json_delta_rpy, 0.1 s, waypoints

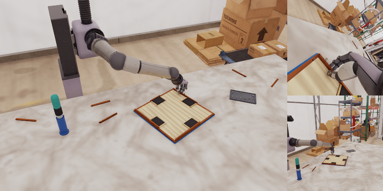R 478 -451 22, 1 -1 -100, 92 40 0, 10, tips 13 28 105, 20 51 105, 5 51 105, -8 34 55. Base. Camera -139 -1492 914, 27 74 -61, 94 -35 0

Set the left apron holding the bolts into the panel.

{"arm": {"position": {"x": 0.2, "y": -0.3, "z": 0.2}, "grip": 0.13, "thumb": {"thumb_x": 0.1, "thumb_y": -0.2, "thumb_z": 0.0}, "index": {"index_x": 0.0, "index_y": -0.5, "index_z": 0.0}, "middle": {"middle_x": 0.0, "middle_y": 0.1, "middle_z": 0.0}, "ring": {"ring_x": 0.0, "ring_y": 0.0, "ring_z": 0.2}}, "base": {"forward": -0.7, "left": 0.0, "turn_left": 0.0}}
